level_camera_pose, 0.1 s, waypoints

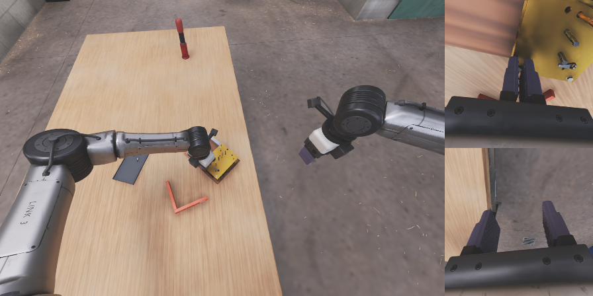R 261 435 217, 0 100 0, 90 0 43, 60. L -79 649 275, -1 100 0, 78 0 -62, 6. Base. Head 2 62. Camera 705, 0 88 47, 100 0 0
R565609304500600500590500543060 L480662319499600500578500438006 B500500500 E500500

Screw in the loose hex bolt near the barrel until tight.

R565608304500600500590500543060 L480662319500600500578500438012 E499500
